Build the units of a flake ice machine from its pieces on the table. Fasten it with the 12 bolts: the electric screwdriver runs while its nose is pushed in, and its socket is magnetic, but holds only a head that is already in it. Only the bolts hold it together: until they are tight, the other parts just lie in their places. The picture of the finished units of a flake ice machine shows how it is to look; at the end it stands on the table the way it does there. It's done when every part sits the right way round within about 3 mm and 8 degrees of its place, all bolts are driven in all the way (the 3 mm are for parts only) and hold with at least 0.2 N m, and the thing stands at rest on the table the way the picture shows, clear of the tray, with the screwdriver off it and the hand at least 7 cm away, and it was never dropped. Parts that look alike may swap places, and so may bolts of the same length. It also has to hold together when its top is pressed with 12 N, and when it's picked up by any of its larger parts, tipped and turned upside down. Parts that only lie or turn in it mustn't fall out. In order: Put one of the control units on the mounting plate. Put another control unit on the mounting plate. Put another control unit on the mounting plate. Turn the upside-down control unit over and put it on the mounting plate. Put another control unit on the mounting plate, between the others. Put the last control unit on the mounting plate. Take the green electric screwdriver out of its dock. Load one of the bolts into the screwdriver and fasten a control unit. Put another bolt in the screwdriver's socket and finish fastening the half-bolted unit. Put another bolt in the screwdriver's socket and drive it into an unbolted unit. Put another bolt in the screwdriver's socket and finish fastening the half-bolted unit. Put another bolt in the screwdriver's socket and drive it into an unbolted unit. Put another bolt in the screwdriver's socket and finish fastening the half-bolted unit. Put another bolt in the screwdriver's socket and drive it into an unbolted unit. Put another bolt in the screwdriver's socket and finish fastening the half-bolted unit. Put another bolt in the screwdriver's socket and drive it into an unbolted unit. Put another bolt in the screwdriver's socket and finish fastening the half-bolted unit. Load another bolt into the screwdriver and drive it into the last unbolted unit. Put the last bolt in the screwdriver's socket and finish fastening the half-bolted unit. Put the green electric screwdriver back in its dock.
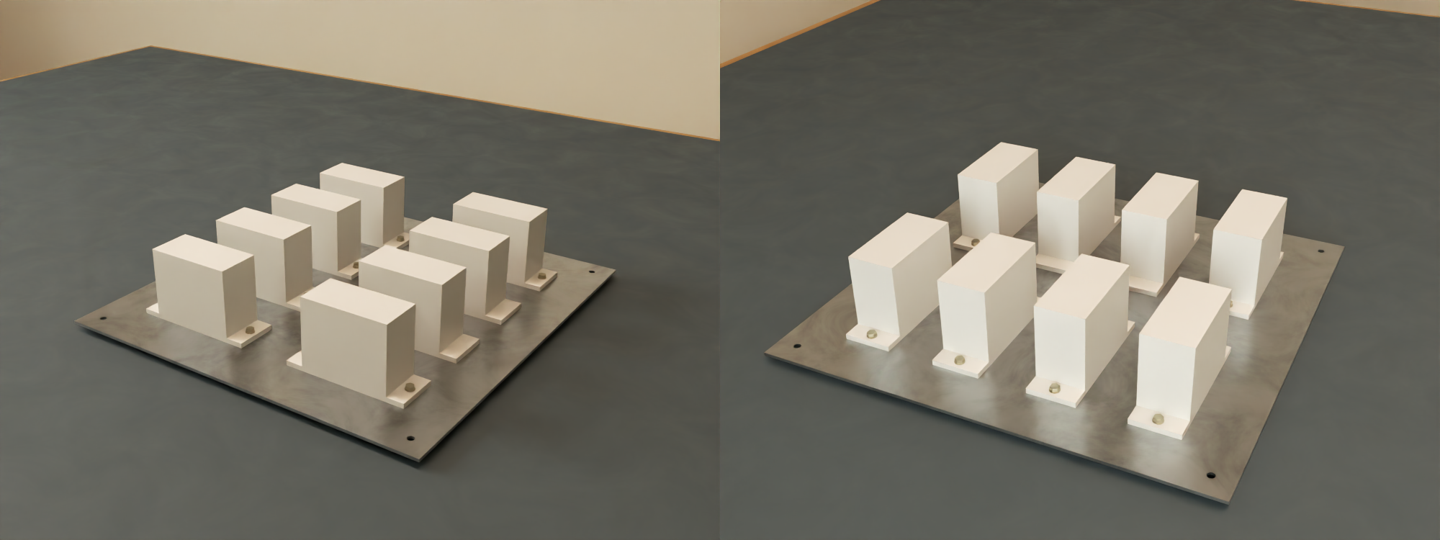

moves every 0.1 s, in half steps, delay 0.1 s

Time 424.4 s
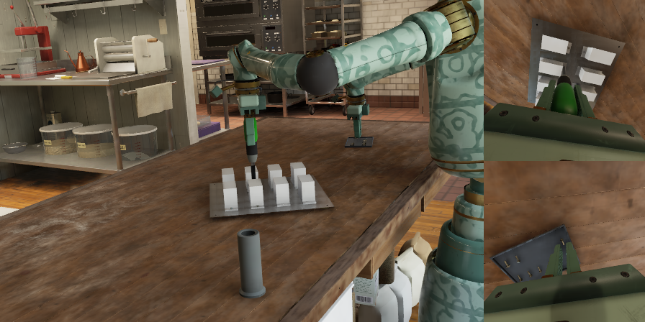C515 R600620763506599515540484590009e663541740 L498583602499600500494500600034e536534541

hold
R500504500
R500504500
R500504500
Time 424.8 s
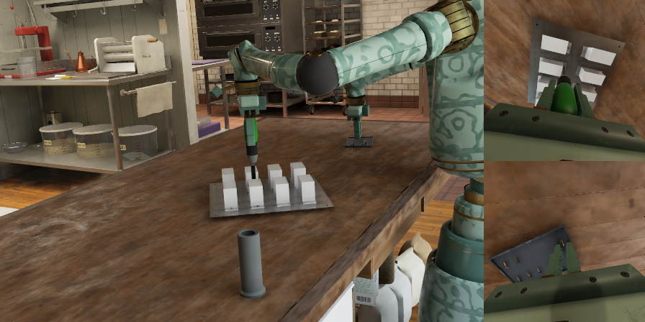C515 R600622763506599515540484590009e662541740 L498583602498600500494500600034e536534541

R500504500
R500504500
R500500500
hold
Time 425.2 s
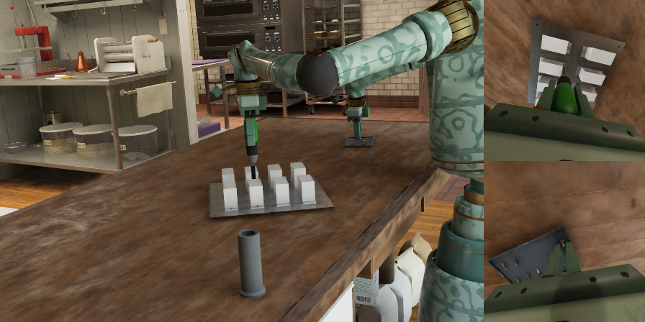C515 R600622763506599515540484590009e662542740 L498583602498600500494500600034e536534541

hold
hold
hold
hold
